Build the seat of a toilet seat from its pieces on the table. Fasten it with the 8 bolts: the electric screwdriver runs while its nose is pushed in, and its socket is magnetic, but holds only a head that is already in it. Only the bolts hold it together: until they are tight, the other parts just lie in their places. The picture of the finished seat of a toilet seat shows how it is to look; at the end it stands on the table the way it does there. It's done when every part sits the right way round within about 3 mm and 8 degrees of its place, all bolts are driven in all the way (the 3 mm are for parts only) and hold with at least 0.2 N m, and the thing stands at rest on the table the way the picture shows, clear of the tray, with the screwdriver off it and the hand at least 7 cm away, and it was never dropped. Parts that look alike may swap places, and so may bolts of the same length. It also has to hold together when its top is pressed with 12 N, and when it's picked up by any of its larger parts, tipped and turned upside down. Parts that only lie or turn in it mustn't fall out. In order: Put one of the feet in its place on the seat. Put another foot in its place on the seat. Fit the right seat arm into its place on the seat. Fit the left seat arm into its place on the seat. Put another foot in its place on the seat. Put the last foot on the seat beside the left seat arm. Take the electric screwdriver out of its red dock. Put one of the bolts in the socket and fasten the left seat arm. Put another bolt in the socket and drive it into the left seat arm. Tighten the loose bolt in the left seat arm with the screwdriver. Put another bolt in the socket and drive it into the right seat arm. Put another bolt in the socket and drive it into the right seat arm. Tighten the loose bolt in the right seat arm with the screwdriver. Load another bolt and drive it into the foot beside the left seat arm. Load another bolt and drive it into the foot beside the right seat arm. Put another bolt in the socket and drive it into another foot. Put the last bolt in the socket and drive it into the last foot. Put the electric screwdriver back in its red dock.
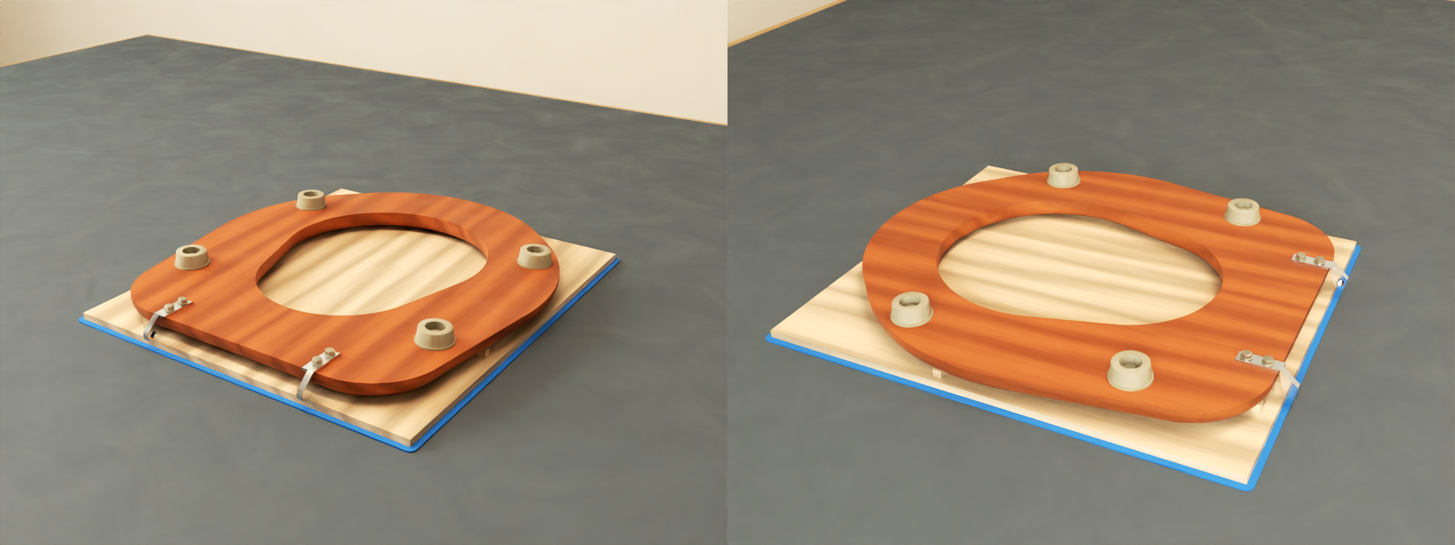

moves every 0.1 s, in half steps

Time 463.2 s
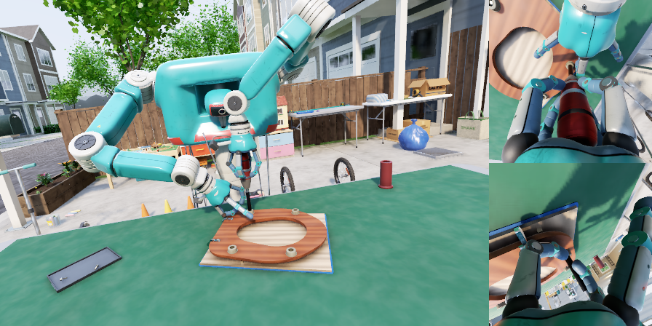C515 R488586440564572528566430529012t500487611i596500608m500513611r404500609e385527436 L496558438498600501405498531029t500524622i519500620m500481620r478500621e549456436

R500518503 L500490500i468501476m499533476r538501472
R499516504 L500486500i468501476m499533476r538501472
R500516503 L499482501i468501476m499533476r538501472
Rt500494505 L499478501i467501476m499533476r538501472
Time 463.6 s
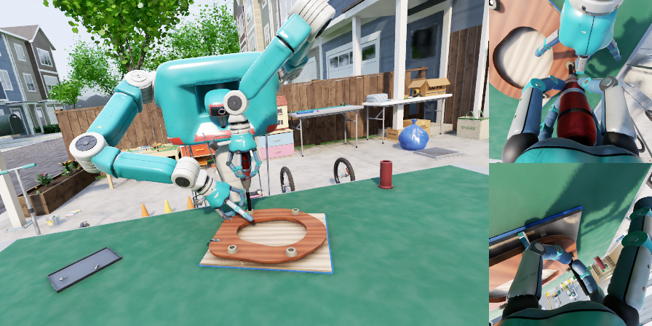C515 R488587440563573528566431529007t500493607i596500608m500513611r404500609e385527437 L496558438499600501405499531029t500524622i519500620m500481621r478500621e549456436

Rt500492506 L499476501i467500475m500534474r537500473
Rt500490506 L499474501
Rt500489507
Rt500488507
